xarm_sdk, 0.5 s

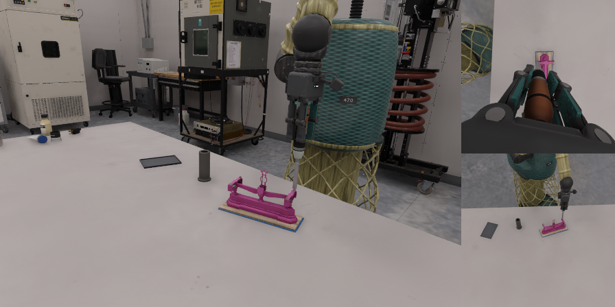R 619 -158 243, 0 0 -100, 84 -55 0, 28. Camera 1378 -160 429, -92 -22 -32, -24 97 3
arm.set_servo_cartesian([618.6, -157.6, 243.2, 179.8, 0.1, 57.0])
arm.set_gripper_position(211)

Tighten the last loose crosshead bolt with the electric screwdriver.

arm.set_servo_cartesian([618.7, -157.6, 242.5, 179.8, 0.0, 57.0])
arm.set_gripper_position(0)
